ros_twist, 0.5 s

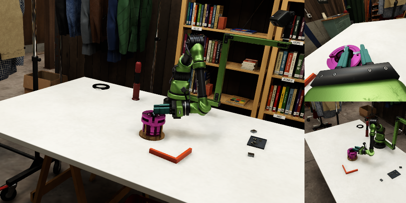R 383 39 117, 41 -90 -14, -91 -42 0, 31. Camera 1676 620 633, -86 -40 -32, -45 89 9

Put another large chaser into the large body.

twist: {linear: {x: -0.006, y: -0.003, z: 0.020}, angular: {x: 0.00, y: 0.00, z: 0.00}}
gripper: {position: 0.032}
